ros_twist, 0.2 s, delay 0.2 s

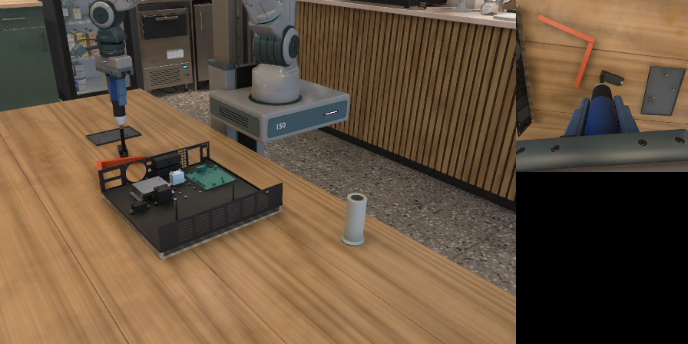R -69 -445 932, 0 -1 -100, -98 -19 1, 32. Base. Camera 1146 -868 1304, -72 54 -43, 59 81 0

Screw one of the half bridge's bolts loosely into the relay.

twist: {linear: {x: 0.003, y: -0.002, z: -0.010}, angular: {x: 0.00, y: 0.00, z: 0.14}}
gripper: {position: 0.000}
cmd_vel: {linear: {x: 0.000, y: 0.000}, angular: {z: 0.00}}
